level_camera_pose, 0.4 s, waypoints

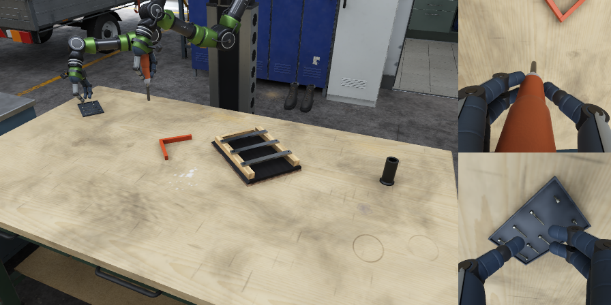R -680 710 1619, 13 99 -6, 16 4 99, 28, tips 0 -21 140, 12 24 142, -12 25 142. L -330 518 1407, -1 100 -2, -49 -3 -87, 20, tips 0 17 145, 12 -20 146, -12 -20 147. Base. Camera 764, 0 53 85, 100 0 0
R330678655513599494516504599028t500500500i500500500m500500500 L418630602499600498451497413020t500500500i500500500m500500500 B500500500

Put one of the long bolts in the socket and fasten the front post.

R330677655513599494517504599001t500513483i500483482m500483482 L418629602500600498451498413005t500480491i500519493m500519493
